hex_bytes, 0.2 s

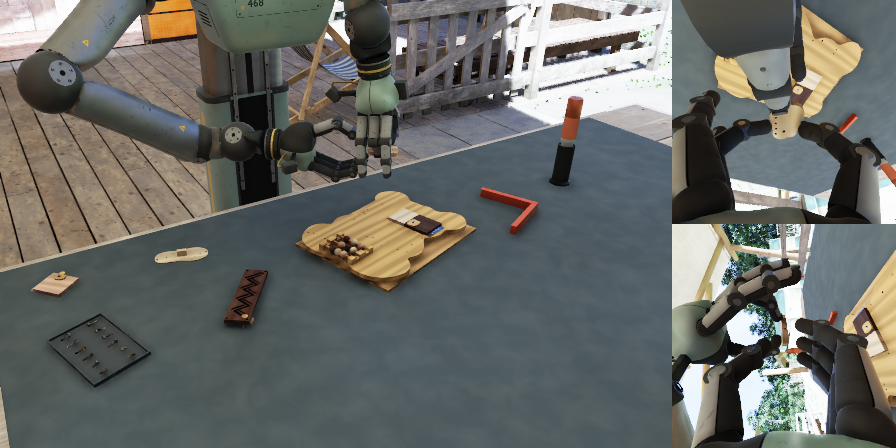R 42 441 1050, 99 1 -14, -1 100 2, 28, tips 0 -24 145, 23 21 146, 0 22 146, -23 22 146. L 94 438 1041, 18 98 3, 36 -10 93, 27, tips 0 24 129, 23 -77 145, 0 -21 131, -23 -77 145. Base. Camera 644, 0 50 87, 100 0 0

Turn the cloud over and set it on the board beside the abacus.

7FE806707800800800C86800800800800800800800800800800800800800800800800800800E5F800800800800800800800800800800800800800800800
